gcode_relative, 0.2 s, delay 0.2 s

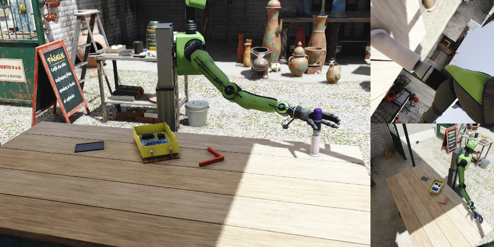R 649 -706 929, 33 -94 -9, 94 33 -6, 96, tips 15 -13 123, 21 102 125, 4 106 125, -12 107 122. Base. Camera 37 -2309 1590, -2 93 -37, 100 0 -3

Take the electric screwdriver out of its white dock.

G91 G1 X0.0 Y0.0 Z0.0 A0.0 B0.0 C0.0 S16.6
M100 (thumb) 12.1 43.4 -0.9
M100 (index) -1.1 -60.1 -23.7
M100 (middle) 1.0 -54.1 -20.0
M100 (ring) -0.2 -41.9 -3.7
